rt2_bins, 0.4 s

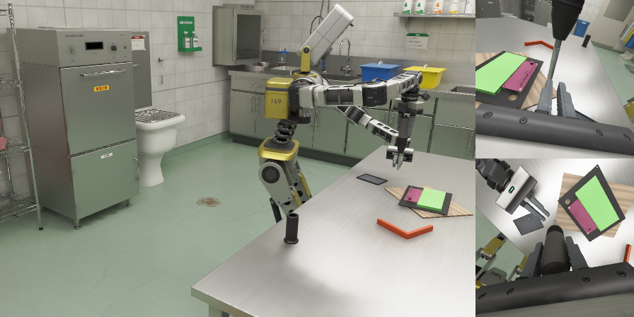R 474 -81 1025, -1 0 -100, 75 -67 -1, 37. L 469 -42 857, -17 -96 -23, -98 18 0, 10. Base. Camera 254 -1911 1443, -25 92 -31, 96 27 2

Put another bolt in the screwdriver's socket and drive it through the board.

0 176 109 113 128 126 128 191 128 128 129 128 128 128 232 128 128 128
